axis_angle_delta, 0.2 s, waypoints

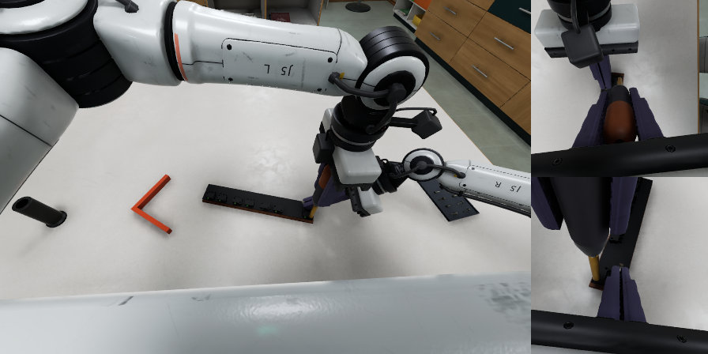R 377 -133 32, 7 71 -70, 100 -9 0, 2. L 342 -135 152, 1 0 -100, -100 0 -1, 32. Base. Camera 139 -3 520, 56 -3 -83, -5 -100 0

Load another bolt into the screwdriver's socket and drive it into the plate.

right position: -0.1 -0.1 -0.7; rotation: -0.89 0.46 0.07 0.6; gripper: 0.0
left position: 0.0 0.0 -0.4; rotation: -0.11 0.98 -0.14 0.4; gripper: 2.2
base: 0.0 0.0 0.0
